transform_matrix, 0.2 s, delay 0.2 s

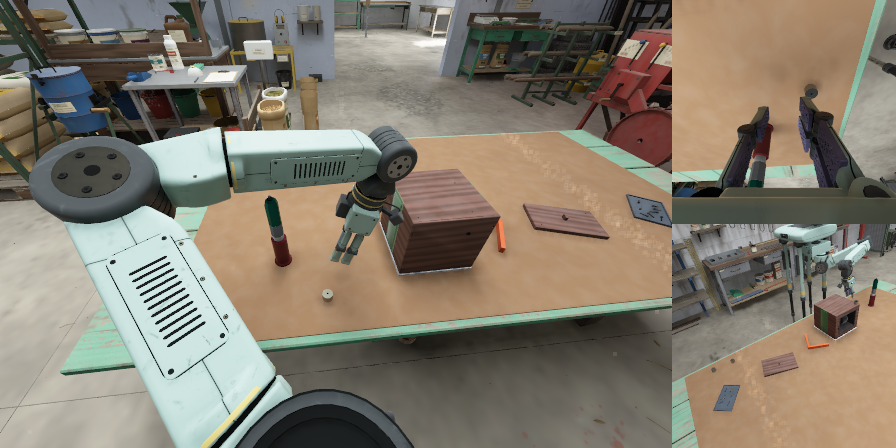R 619 -64 122, 6 29 -96, -99 16 -1, 38. Base. Head -6 43. Camera 238 -9 554, 73 -8 -68, -11 -99 0
matrix: -0.150 -0.987 0.055 0.619 -0.944 0.160 0.289 -0.064 -0.294 -0.009 -0.956 0.122; gripper: 0.038
base: 0.000 0.000 0.000
head: -0.106 0.749

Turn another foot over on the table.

matrix: -0.195 -0.978 0.078 0.570 -0.908 0.210 0.364 -0.036 -0.372 0.000 -0.928 0.064
